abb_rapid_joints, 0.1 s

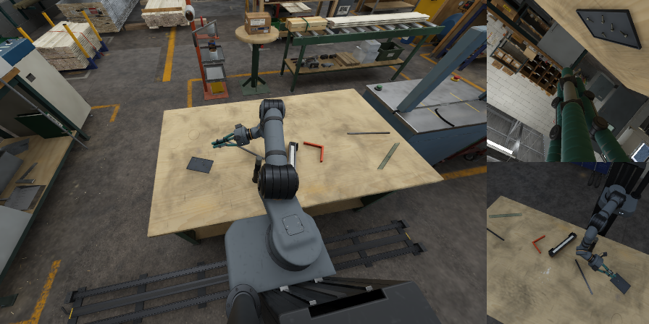R joints -5 17 77 83 52 88 -92, 640 207 149, 11 94 -33, -10 -32 -94, 9. Torso joints 804. Base. Camera 11 155 867, 55 -10 -83, -18 -98 0
MoveAbsJ [-5.0,16.9,76.9,83.4,52.4,87.6,-91.7], vmax, fine, tool0;
g_MoveTo 9.2;
Set_torso [804.4];
Set_base [0.0,0.0,0.0];

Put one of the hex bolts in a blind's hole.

MoveAbsJ [-4.2,16.5,78.8,81.7,51.8,90.3,-94.2], vmax, fine, tool0;
g_MoveTo 8.2;
Set_base [0.0,0.1,0.0];
